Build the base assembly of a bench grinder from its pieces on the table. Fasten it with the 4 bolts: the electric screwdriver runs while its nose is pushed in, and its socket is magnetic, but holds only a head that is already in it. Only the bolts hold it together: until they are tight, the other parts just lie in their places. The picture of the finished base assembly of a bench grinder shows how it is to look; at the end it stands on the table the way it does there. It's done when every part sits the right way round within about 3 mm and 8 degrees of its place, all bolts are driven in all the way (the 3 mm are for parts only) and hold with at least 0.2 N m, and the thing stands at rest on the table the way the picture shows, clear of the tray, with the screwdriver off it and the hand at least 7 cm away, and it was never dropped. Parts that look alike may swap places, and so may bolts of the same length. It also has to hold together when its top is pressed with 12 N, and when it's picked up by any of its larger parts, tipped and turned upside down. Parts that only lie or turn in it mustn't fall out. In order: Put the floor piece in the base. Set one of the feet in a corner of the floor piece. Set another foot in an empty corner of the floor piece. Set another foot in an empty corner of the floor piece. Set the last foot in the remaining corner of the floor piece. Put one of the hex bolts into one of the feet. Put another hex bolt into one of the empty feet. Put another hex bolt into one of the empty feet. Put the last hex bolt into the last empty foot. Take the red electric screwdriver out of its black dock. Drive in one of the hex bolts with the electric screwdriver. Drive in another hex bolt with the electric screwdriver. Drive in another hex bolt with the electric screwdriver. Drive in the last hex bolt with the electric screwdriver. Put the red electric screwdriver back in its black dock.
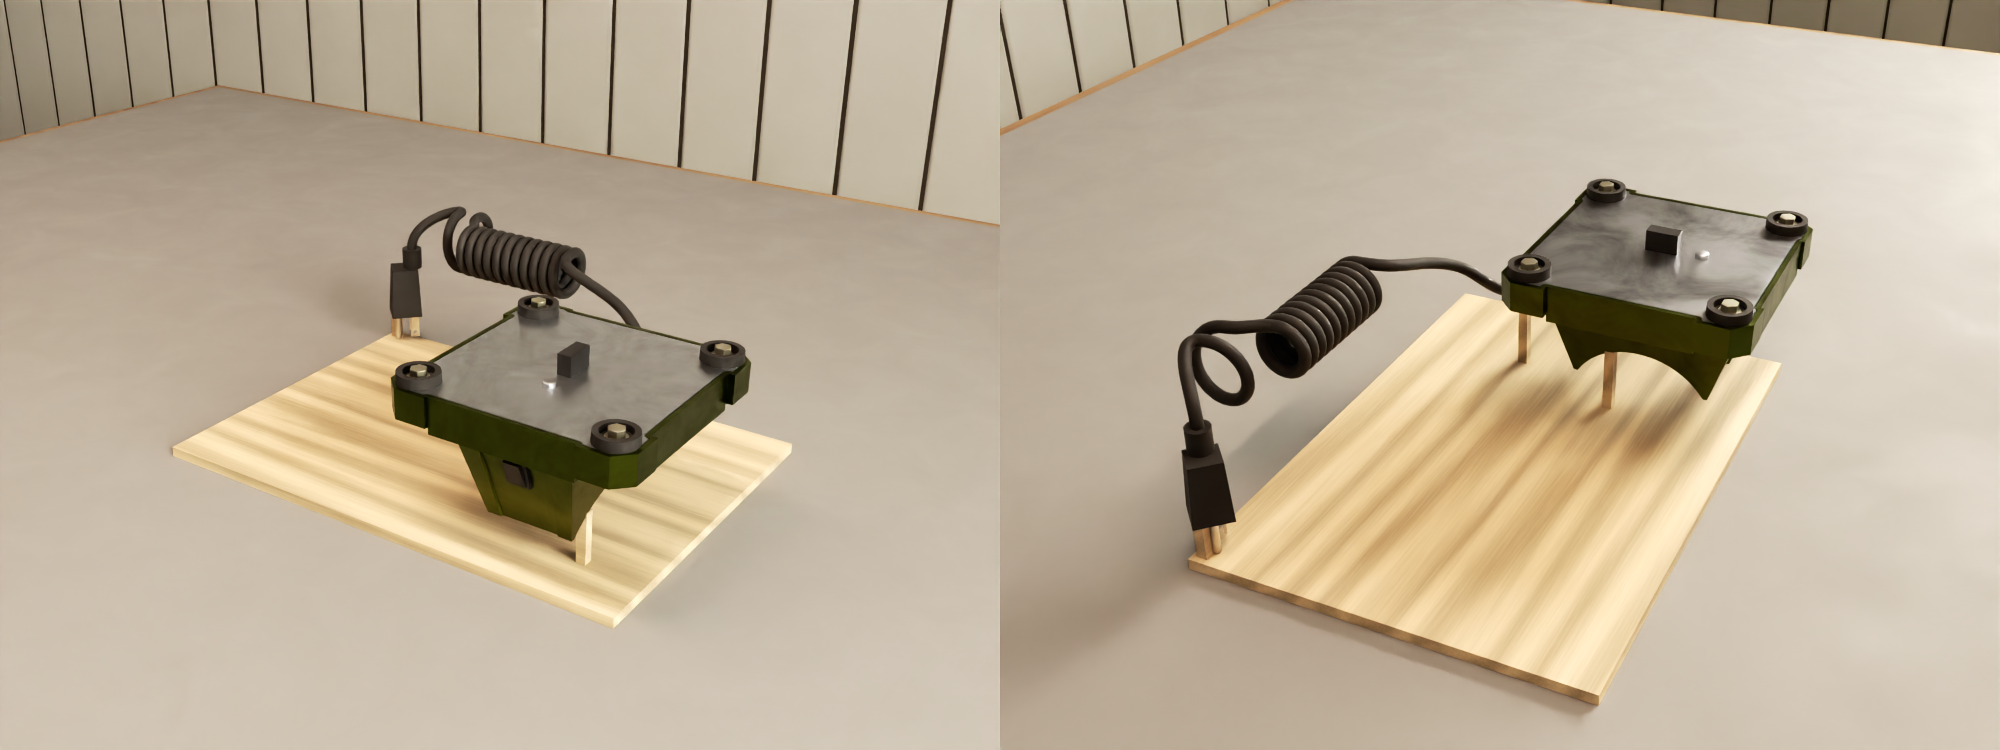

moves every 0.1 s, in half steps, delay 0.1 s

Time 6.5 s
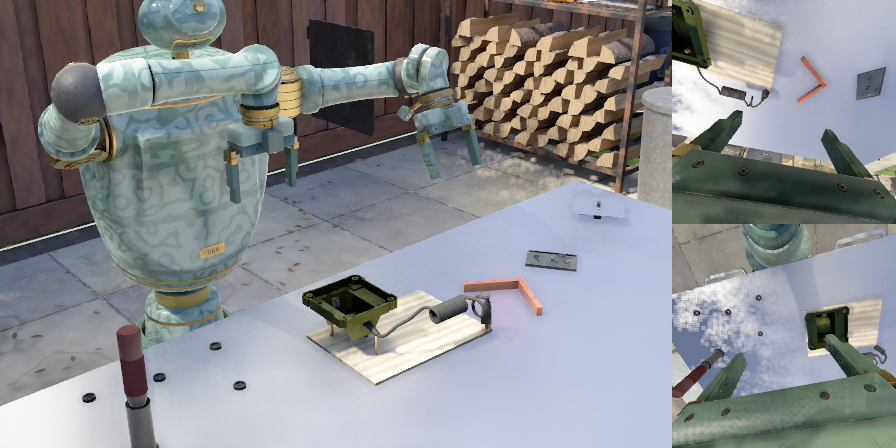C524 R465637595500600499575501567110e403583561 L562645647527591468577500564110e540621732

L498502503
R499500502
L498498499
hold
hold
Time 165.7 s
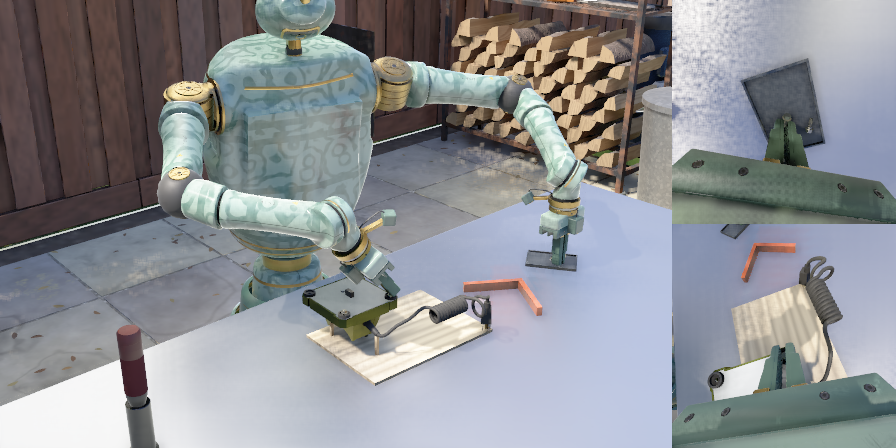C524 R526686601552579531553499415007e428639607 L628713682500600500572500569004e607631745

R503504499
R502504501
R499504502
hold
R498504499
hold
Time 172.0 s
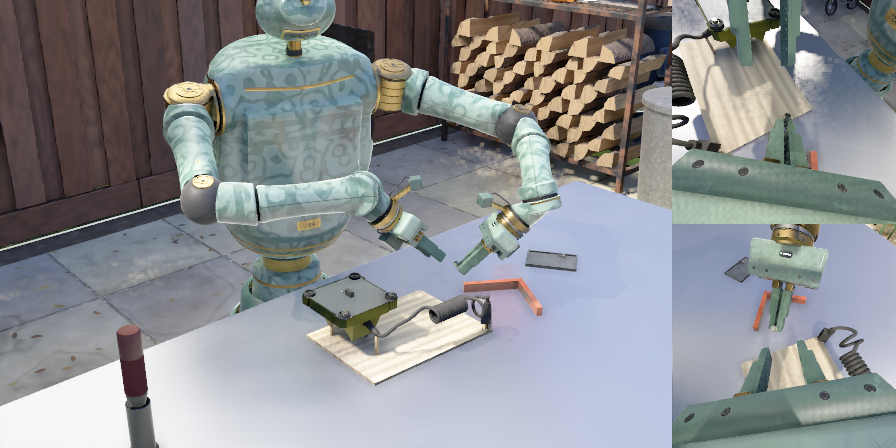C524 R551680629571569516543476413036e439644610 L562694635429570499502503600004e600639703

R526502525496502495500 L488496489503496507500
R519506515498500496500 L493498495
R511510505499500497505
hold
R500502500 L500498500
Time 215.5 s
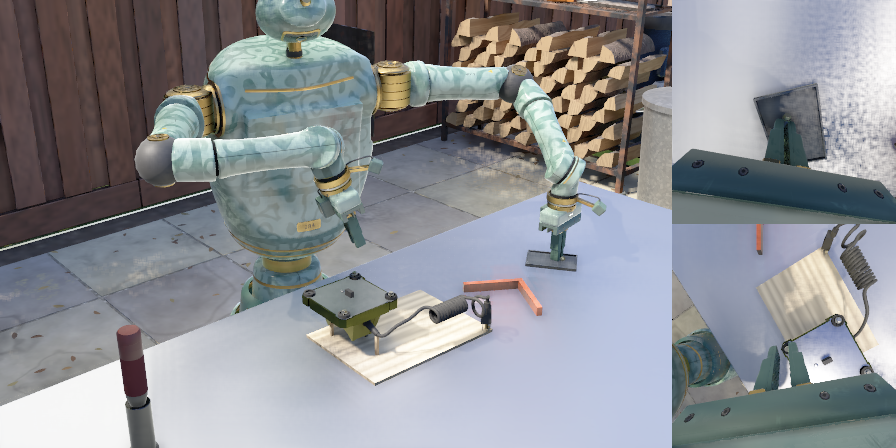C524 R510672623530595512537499407014e420622604 L623713685501600499432500426004e607626748

L490468493497504501500
L477460487492506502500
L457464471484512501500
L436476451480518501500
L421480438476522500500
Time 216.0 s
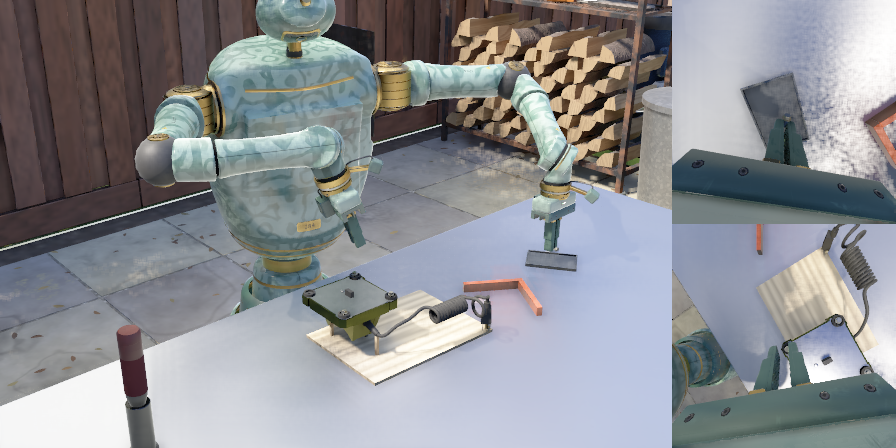C524 R510672623530595512537499407014e420622604 L614704679500599489426493433004e606624752

L412476434471524500500
L410474436470524498500
L412476434470524498500e503494485
L412478434471522497500
L410478433469522496500
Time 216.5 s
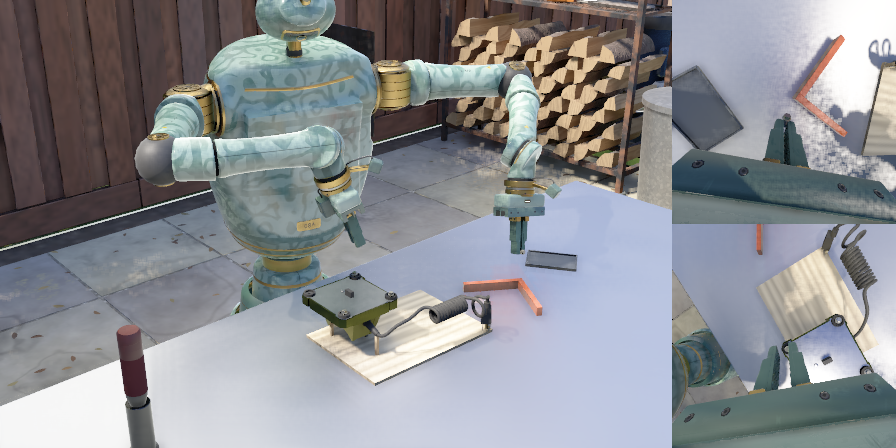C524 R510672623530595512538499407014e420621604 L588698661497592462413479456004e607624749

L409478435470522494500
L409476435468522493500
L409474435470522491500
R499498502500500500504 L410474436470522491500e506508439
R501498498500498500500 L412474434468520490500
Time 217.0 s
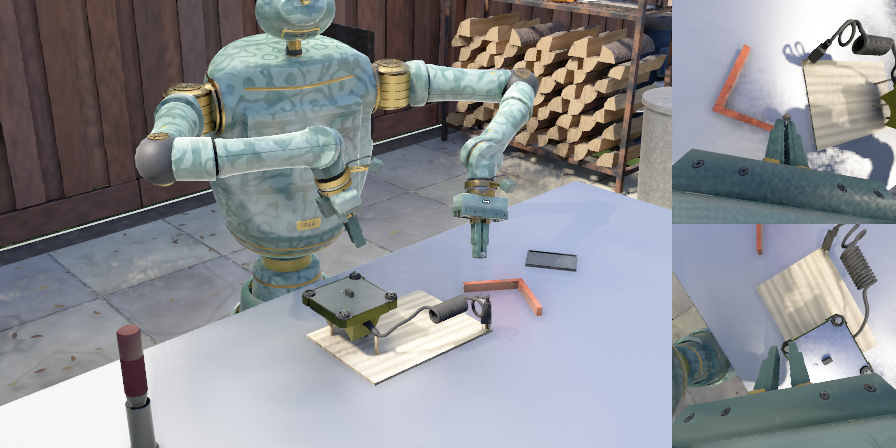C524 R510672623530595511537499407014e420622604 L566692646493581441405477479004e608626736

R503498495502494501500 L413474433467518487500
R505494493503490499500 L414476434469518486500
R508492491504486498505 L415478437469518486500
R513490485505480496500 L414478438469516486500
R515490481506474495506 L414476438469514486500
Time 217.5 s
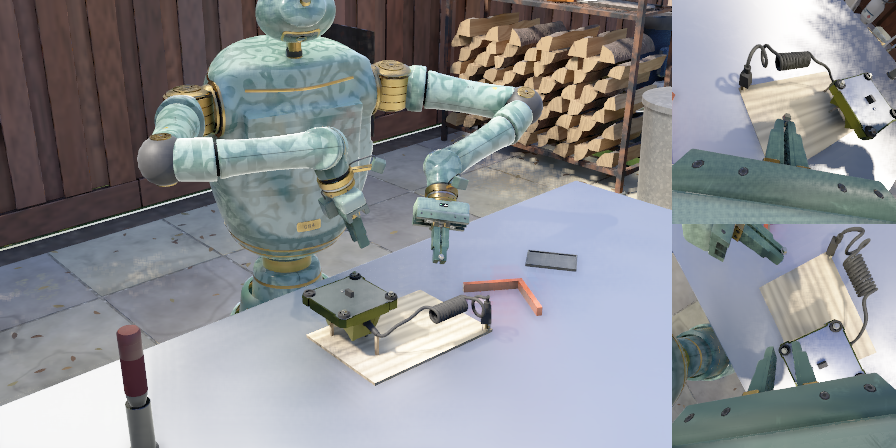C524 R512670620530594518548502412023e422621604 L543687630491562422401486501004e605634715

R519488479507470493500 L415474439470514484500
R520488478507468493504 L418474443470512484500
R519486479506470492500 L427478450474510485500
R518486478507472490503 L439480458477508487500
R515488481506474492500 L451486469482506490500
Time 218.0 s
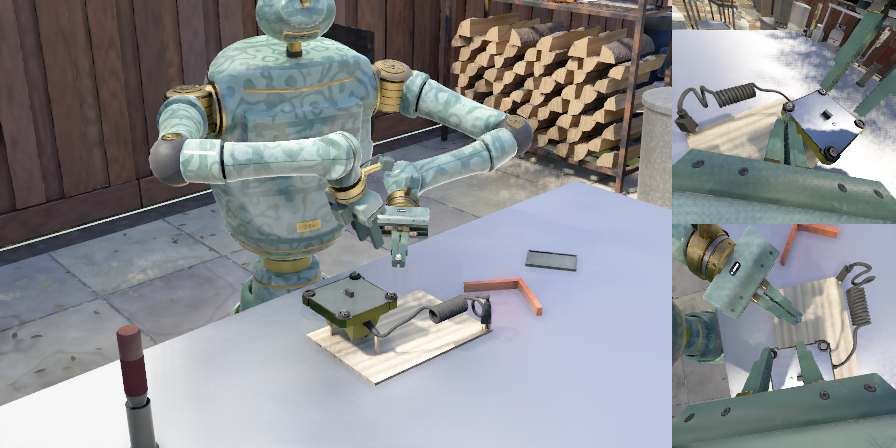C524 R517667614529590532570503429036e428622605 L523681616488542410401500513004e595644696

R515492486505478493500 L464492478487504491500
R512496489503484495500 L477492484490502493500e480506476
R509500494503490495500 L484494489493502495500
R504506498502494497500 L489496495
R503510499500496500505
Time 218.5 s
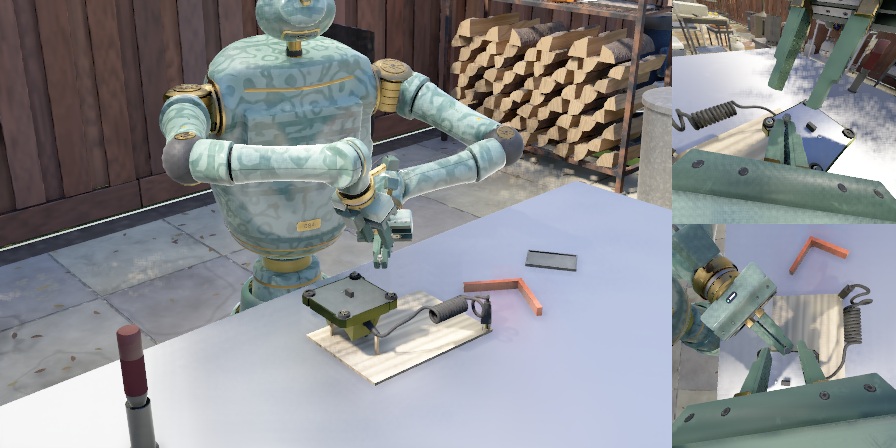C524 R519666612528587539579501439036e433622605 L516680612488536407401507515004e590646690

R502508501
hold
R497500501498502499497
hold
R500498500500500500500
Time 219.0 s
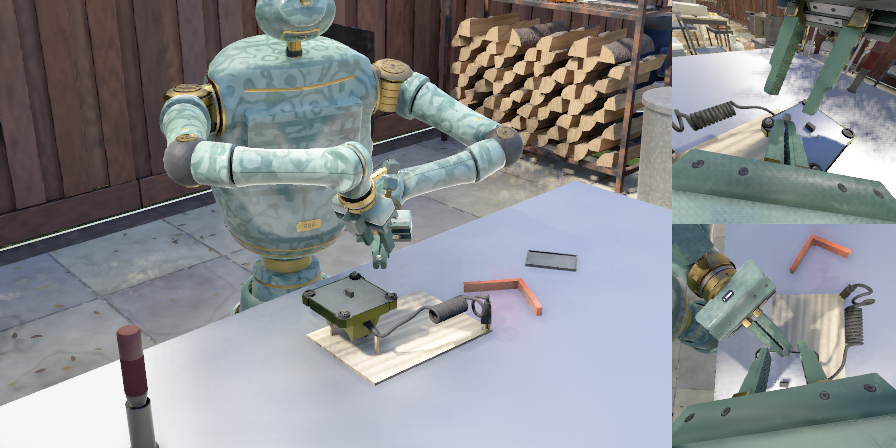C524 R519668612528588539580501439038e433622605 L516680612488536407401507515004e590646690

hold
hold
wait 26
R499500502500500500488
R501504503
R501508503501500498481
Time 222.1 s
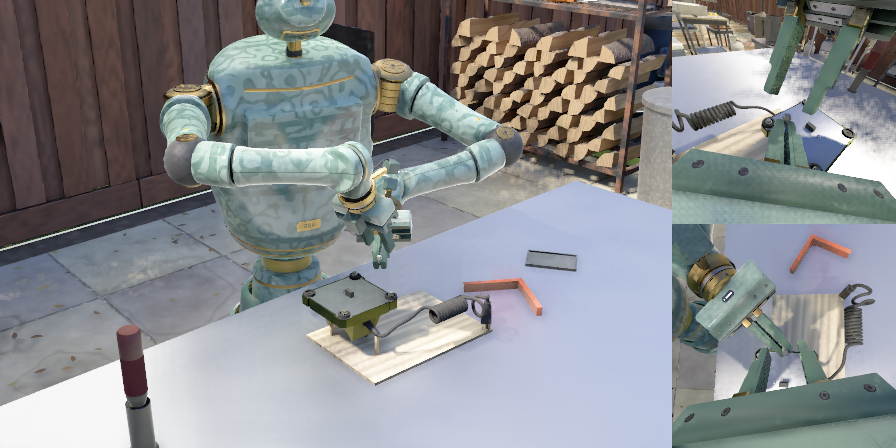C524 R520668612528588539580501440026e433623605 L516680612488536407401507515004e590646690

R501512503
R499516504
R499516504
R499512504
R501506503
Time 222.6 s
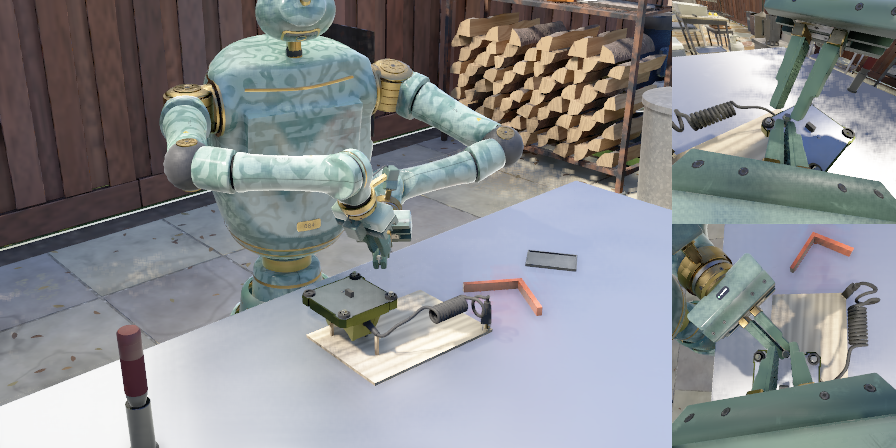C524 R520672612529587540580501440017e433625605 L516680612488536407401507515004e590646690

R499502502498500499503
hold
R500498500500500500492
hold
hold
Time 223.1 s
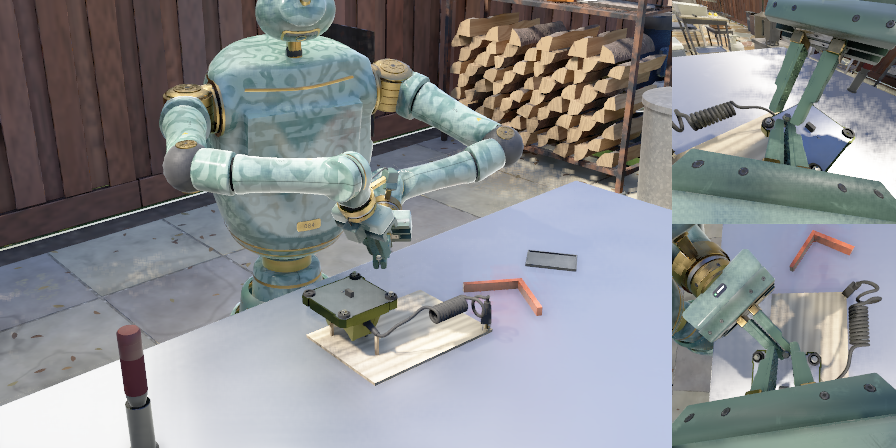C524 R520672612529587539580501440008e433625605 L516680612488536407401507515004e590646690

R499502502
R499506502
hold
hold
R499500502500500500492
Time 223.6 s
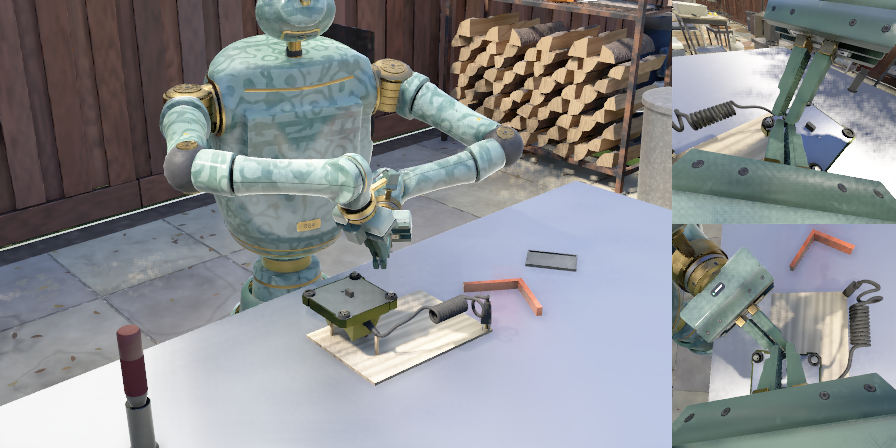C524 R520673612529587539580501440008e433626605 L516680612488536407401507515004e590646690

hold
hold
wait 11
L500498500499500502514
L500498500499500502511
hold
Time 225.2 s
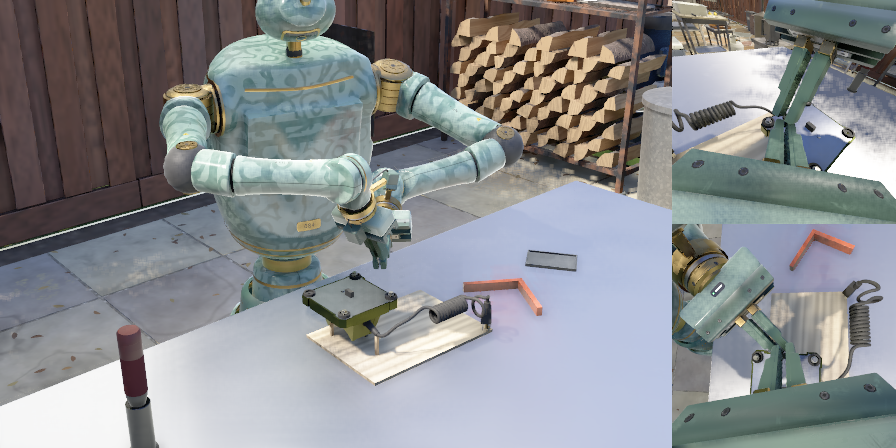C524 R520673612529587539580501440007e433626605 L516680611488535407401506515015e591646690

hold
R500494500 L498500506
R497486498 L500500514
R483484493497496501500 L502498521
R461494486494492501500 L505492525
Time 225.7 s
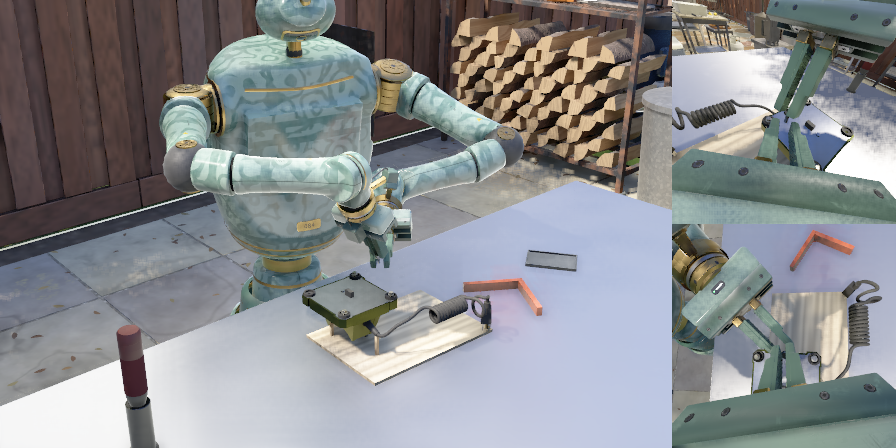C524 R518671612528588539580500441007e431624605 L517680614488535407401506515015e591647691

R440508478492488504500 L502488521
R422518473491486506500 L501486513
R412524469489484505500 L499488504
R407528465488482506500
R411526468488482506500
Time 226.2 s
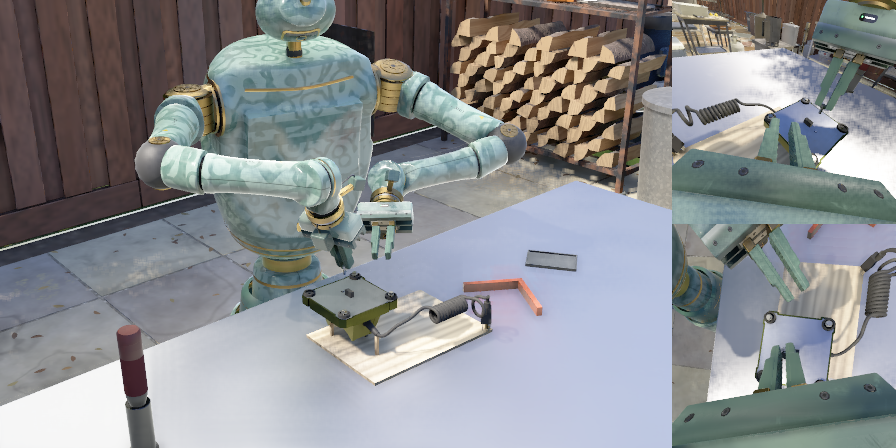C524 R498676604520592534588499452007e417623604 L517677617488535407401506515015e593646693

R422522473491484506500
R437518479494486505500
R454514485495490504500
R472512495495494504500
R489510505
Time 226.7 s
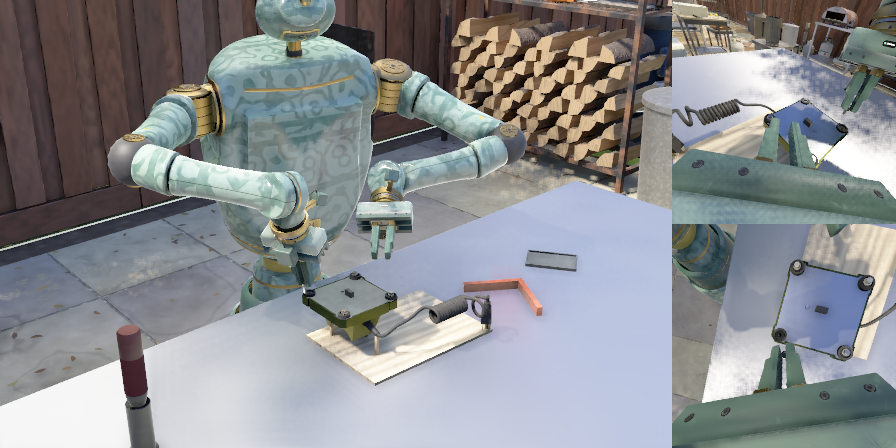C524 R482681599513594530592499462007e407622605 L517677617488535407401506515015e593646693

R500506510
R502502508500498500500
R501500503
hold
hold
hold
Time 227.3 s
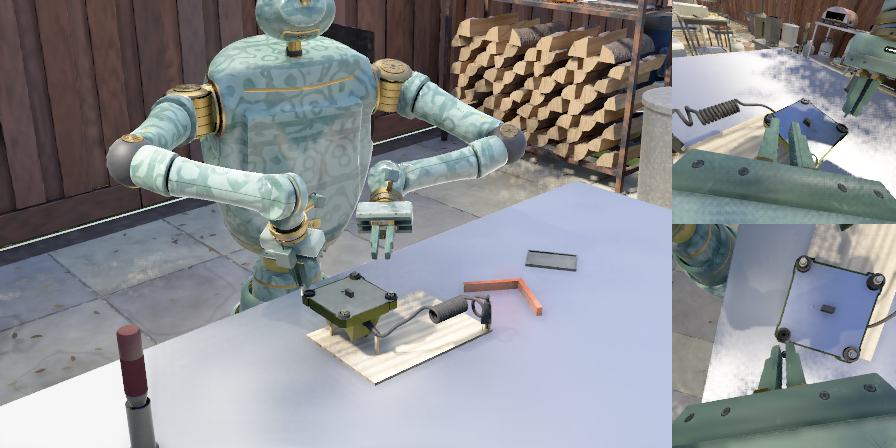C524 R483682600513595530593499463007e407622605 L517677617488535407401506515015e593646693

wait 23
R501500506
R504500512
R508500520
R512502528
R513506526
R509510518
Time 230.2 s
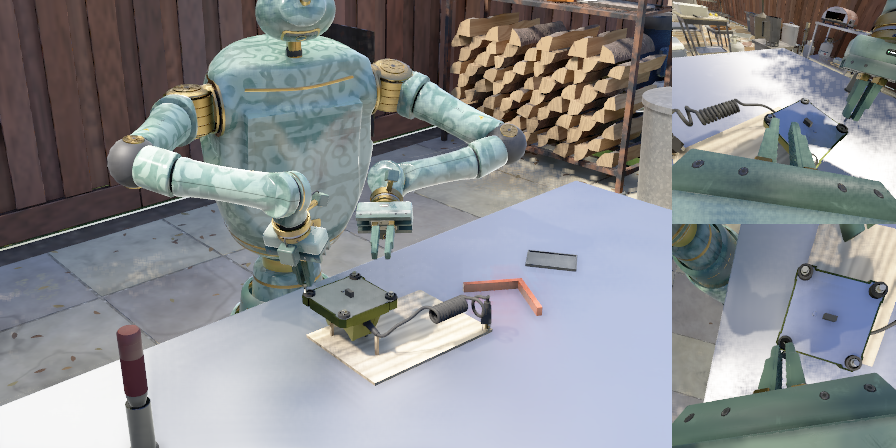C524 R485683605512595530593500463007e408623605 L517677617488535407401506515015e593646693

R503508509
R501504503
hold
hold
hold
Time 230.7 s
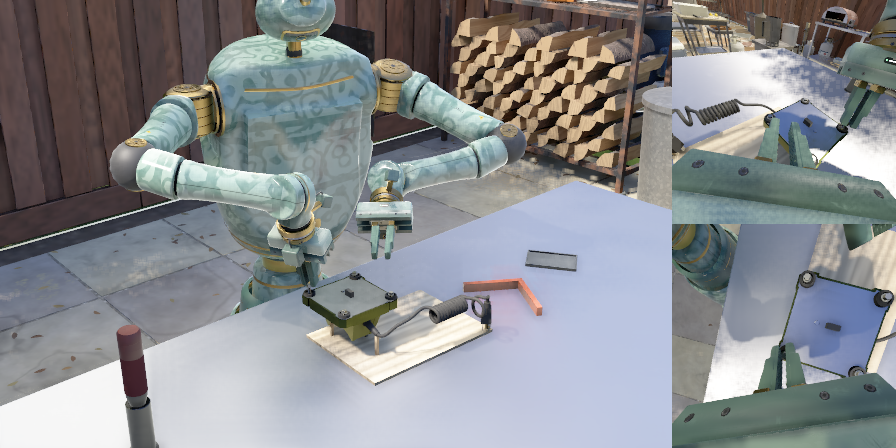C524 R486685607513595530593500463007e409624605 L517677617488535407401506515015e593646693

hold
R500500500
R500502500
R501504503
R501504506
R499502504
R496502502
R494504498
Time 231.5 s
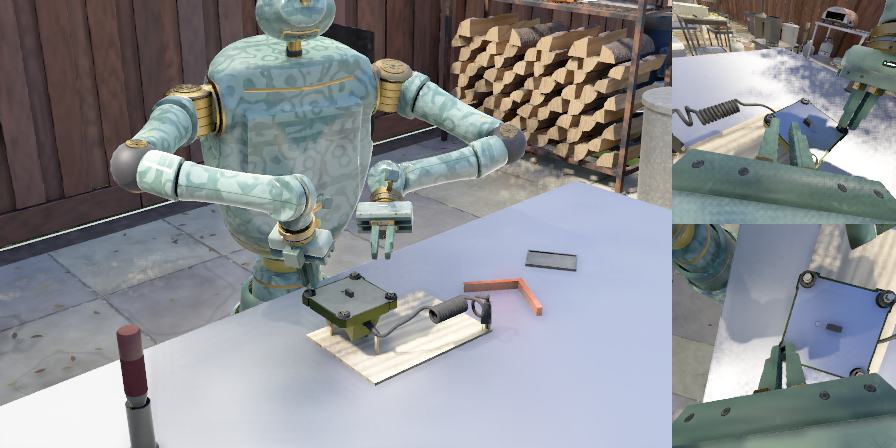C524 R486686607513595530593499463007e409625605 L517677617488535407401506515015e593646693

R496504495
R501504496
R504504498
R504502501500500500500
R502502504
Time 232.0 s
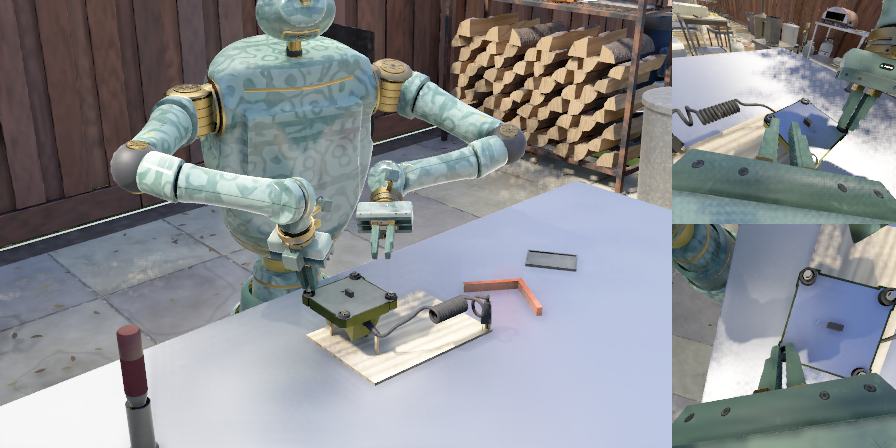C524 R486687607512595530593500463007e409625605 L517677617488535407401506515015e593646693

R498502506
R495504507
R494504501
R494504498
R495504497
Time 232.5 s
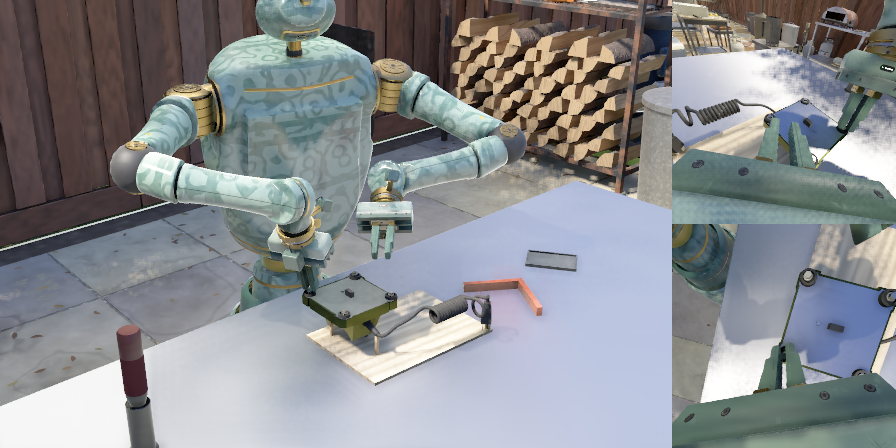C524 R486687607513594530593499463007e408626605 L517677617488535407401506515015e593646693

R498504499
R500504500
hold
R499502502
R498504503
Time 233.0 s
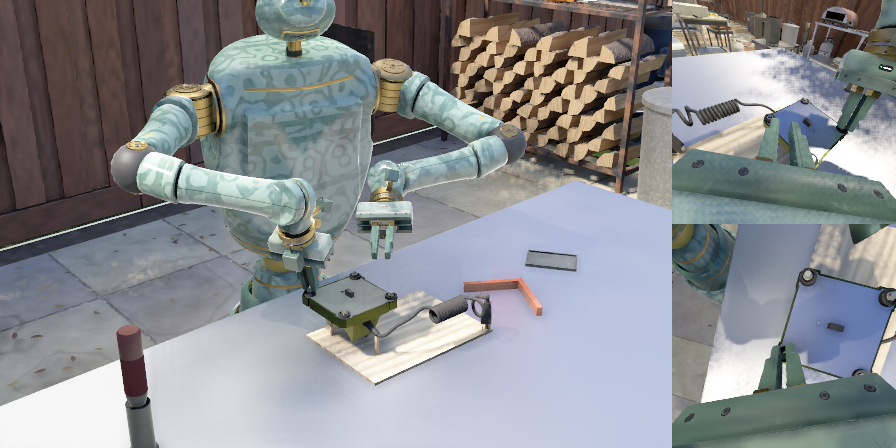C524 R486687607513594530593499463007e409626605 L517677617488535407401506515015e593646693

R496504502
hold
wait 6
Re500508500
hold
hold
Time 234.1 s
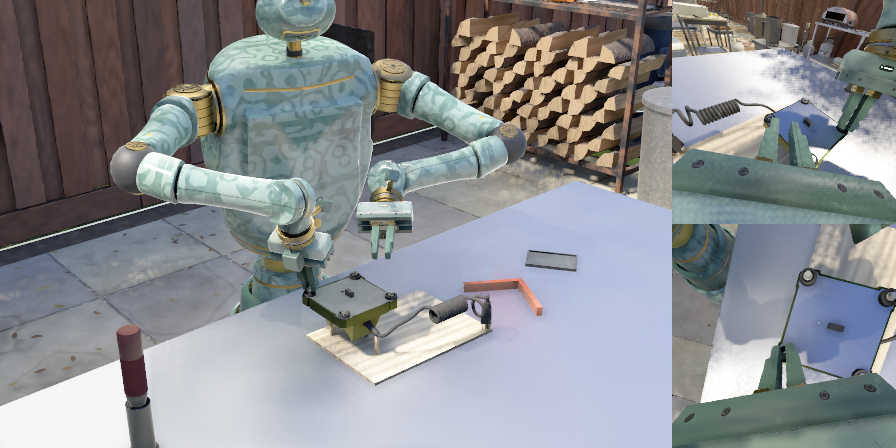C524 R486687607513594530593499463007e408626605 L517677617488535407401506515015e593646693

hold
hold
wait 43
R497502501501500503514
R497502501501500503507
hold
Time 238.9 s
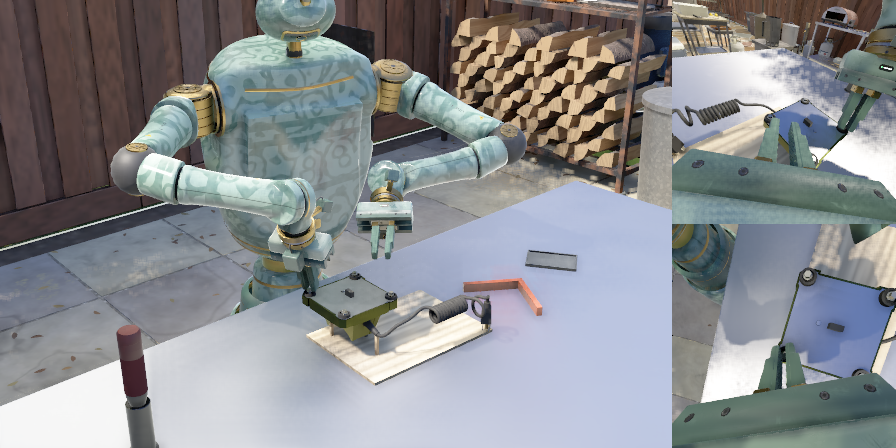C524 R486687607512594530593500463007e409626605 L517677617488535407401506515015e593646693

hold
hold
hold
R499500502
R499492502
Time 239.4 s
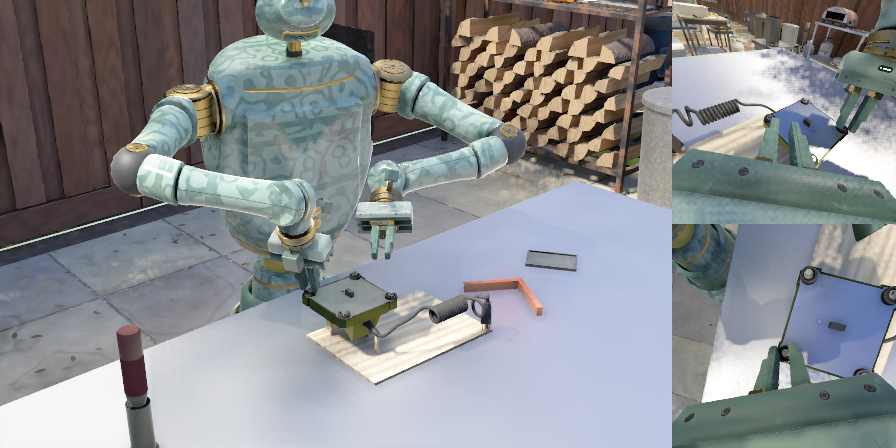C524 R485688607512595530593500463014e409626605 L517677617488535407401506515015e593646693

R497482501498502499500
R492478494498508499505
R480480486496514499500
R467486477493522500500
R457492471491528499503
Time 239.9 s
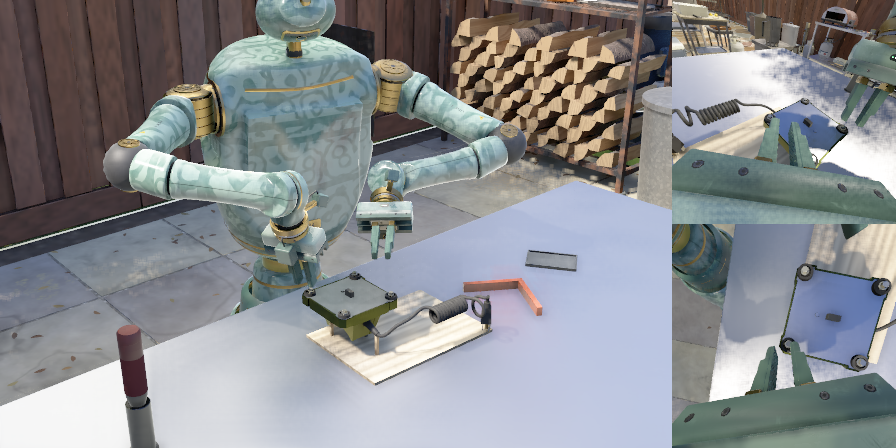C524 R481683604515595526588498453019e403624606 L517677617488535407401506515015e593646693

R451496466489532498500
R450496463489536498503
R450494463491536496500
R451496466491536496504
R451496466492536494500
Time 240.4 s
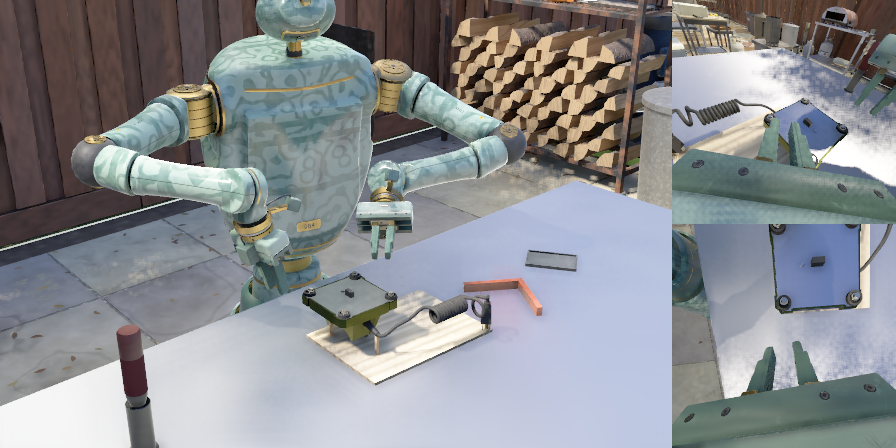C524 R469682594524596510569491428029e387624612 L517677617488535407401506515015e593646693

R449494465493536493503
R448494462493536493500
R450494460493536493503
R452494457492536490500
R454494454494536488503
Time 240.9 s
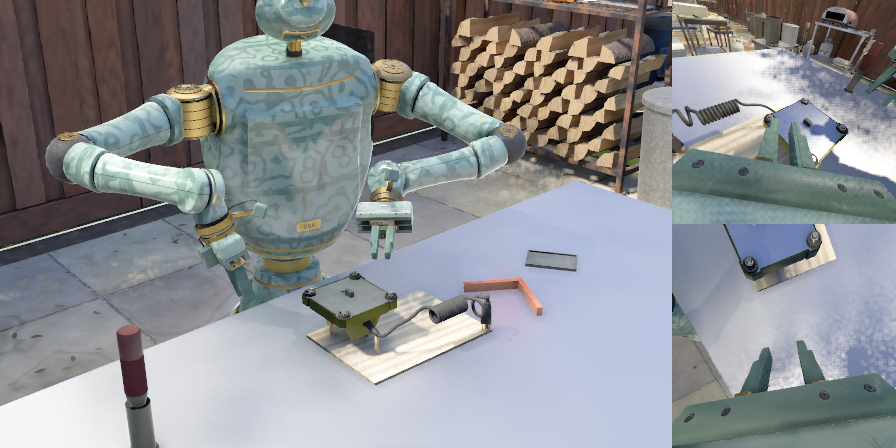C524 R456681584532594494540481410035e373625620 L517677617488535407401506515015e593646693

R455494452495536487500
R455494452495534487504
R458494452495534487500
R459494450496534485503
R460492448497534483500
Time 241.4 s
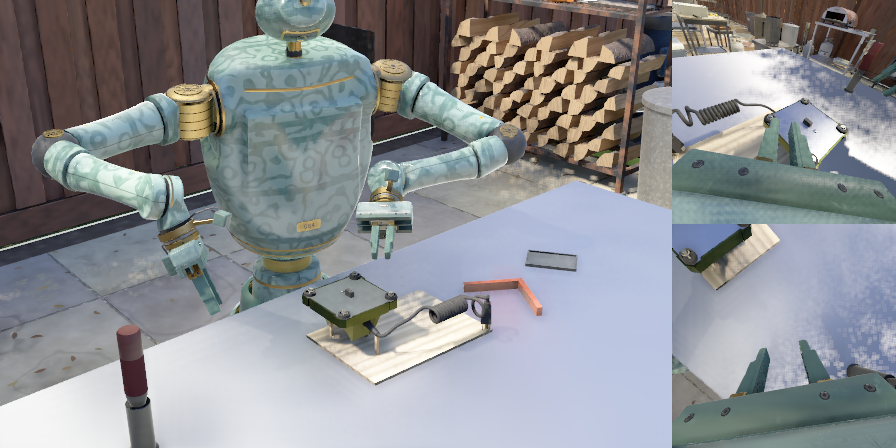C524 R444680570540589479506474404045e365626627 L517677617488535407401506515015e593646693

R464492451495534482503
R465492449495534482500
R464490446496532481503
R465492445498532479500
R464494446498532479504
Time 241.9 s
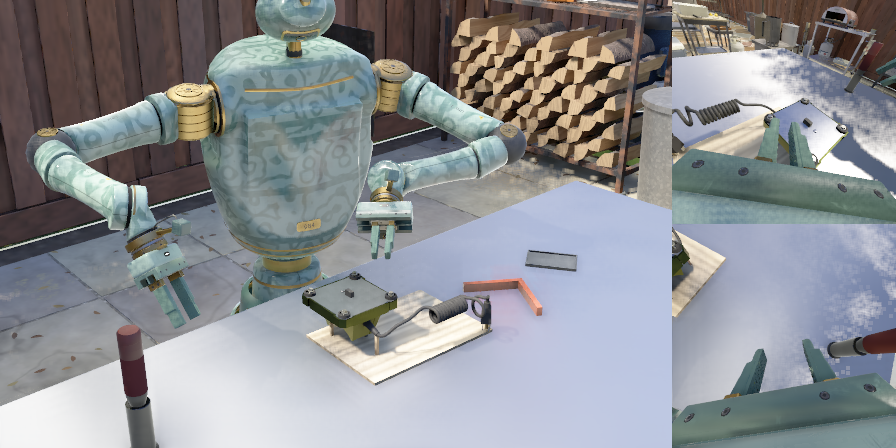C524 R435678555546581463472474408051e362626631 L517677617488535407401506515015e593646693

R463494445499530477500
R464494446499530477503
R465494445497530476500
R464494443498528474503
R464494443498526474500
